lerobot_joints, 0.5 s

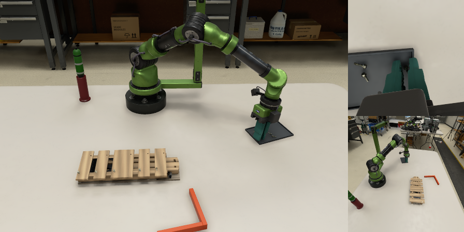R joints -41 52 32 80 -58 75 33, 261 417 21, 8 -14 -99, 49 -86 16, 11. Camera 1177 86 723, -83 2 -56, 3 100 0
{"j1.pos": -41.3, "j2.pos": 52.1, "j3.pos": 32.3, "j4.pos": 80.4, "j5.pos": -58.1, "j6.pos": 74.9, "j7.pos": 33.1, "grip.pos": 12}

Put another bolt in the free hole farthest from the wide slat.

{"j1.pos": -41.3, "j2.pos": 52.4, "j3.pos": 32.2, "j4.pos": 80.5, "j5.pos": -58.0, "j6.pos": 74.6, "j7.pos": 33.3, "grip.pos": 9}
